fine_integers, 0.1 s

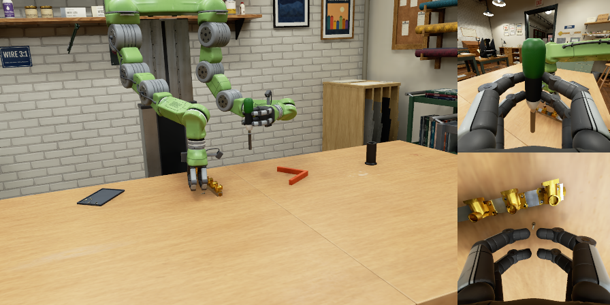R 588 -69 779, 0 -6 -100, 99 -14 1, 8, tips 19 -12 130, 18 12 131, -18 12 130, -18 -12 131. L 541 160 1000, 49 -87 1, -87 -49 -2, 21, tips 19 18 145, 18 -19 145, -18 -19 145, -18 18 145. Base. Camera 1858 -417 1242, -91 34 -25, 36 93 -5
58814,-6897,77887,23418,20318,-575,812,1862,-1230,13044,1842,1182,13053,-1842,1225,13044,-1842,-1165,13068,54104,15953,99978,15626,-9285,15989,2139,1909,1808,14513,1842,-1932,14507,-1842,-1934,14508,-1842,1842,14508,0,0,0

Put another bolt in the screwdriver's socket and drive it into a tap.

58829,-6929,76699,23412,20322,-555,852,1831,-1215,13078,1842,1259,13089,-1842,1172,13057,-1842,-1191,13083,54115,15927,100031,15626,-9294,15993,637,1906,-1101,13008,1742,2462,11708,-1942,2461,11609,-1942,-2461,11707,12,0,0
